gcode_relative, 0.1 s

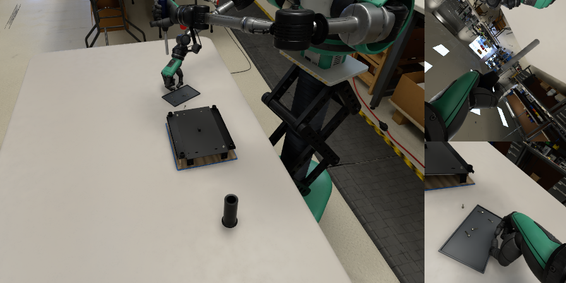R 424 -387 11, -6 20 -98, 96 27 0, 1, tips 18 35 106, 18 59 108, 6 44 74, -10 40 66, -21 39 59. L 544 -307 387, 89 -45 -7, 45 88 14, 0, tips 35 -64 102, 20 -38 67, 5 -37 67, -9 -33 63, -22 -31 60. Base. Camera 865 750 819, -36 -64 -68, -88 48 1

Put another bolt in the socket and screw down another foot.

T1 G91 G1 X-0.3 Y1.2 Z7.1 A0.0 B0.9 C-0.5 S2.0
T2 M100 (index) 0.7 0.9 0.1
